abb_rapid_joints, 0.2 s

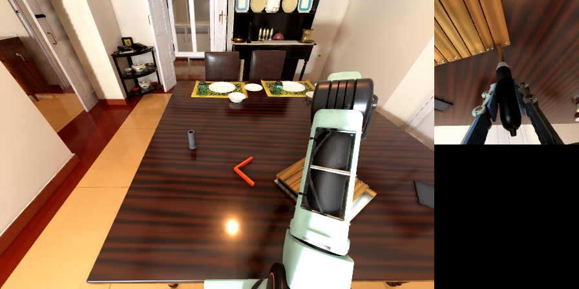R joints 19 49 -20 62 1 44 29, 653 -422 206, 26 -42 -87, 85 53 0, 29. Torso joints 303. Base. Camera 2 136 688, 76 -1 -65, -1 -100 0
MoveAbsJ [18.8,48.9,-19.8,62.5,1.1,43.8,28.7], vmax, fine, tool0;
g_MoveTo 29.0;
Set_torso [303.1];
Set_base [0.0,0.0,0.0];

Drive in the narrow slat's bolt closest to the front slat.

MoveAbsJ [19.1,50.0,-19.6,62.3,1.3,43.5,28.8], vmax, fine, tool0;
g_MoveTo 0.3;
